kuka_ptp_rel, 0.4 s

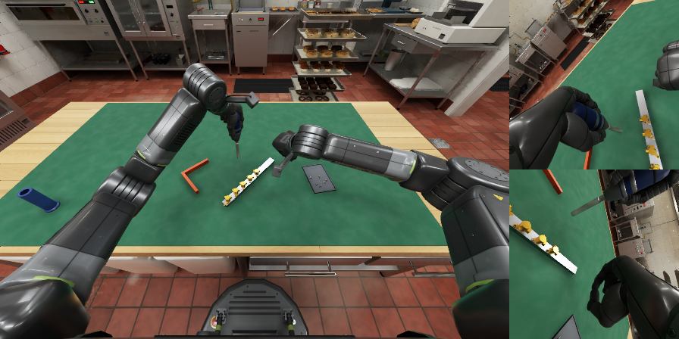R joints 79 38 -82 108 37 -70 29, 550 -117 147, 30 -32 -90, 77 63 4, 0, tips 17 40 105, 19 53 107, 7 44 66, -10 42 58, -21 41 53. L joints 68 16 -42 92 37 -96 31, 580 65 232, 0 0 -100, -97 26 0, 25, tips 16 -26 124, 24 -66 125, 7 -65 125, -10 -43 56, -22 -42 50. Torso joints 265. Base. Head 0 46. Camera 106 -1 590, 65 0 -76, 0 -100 0

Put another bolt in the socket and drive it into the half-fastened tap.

R: PTP_REL {A1 1.78, A2 -9.59, A3 -9.26, A4 -0.43, A5 -18.34, A6 -9.24, A7 1.27}
R: GRIP(0.5)
L: PTP_REL {A1 5.21, A2 -3.08, A3 -0.62, A4 -6.70, A5 4.89, A6 2.59, A7 -7.17}
L: GRIP(9.9)
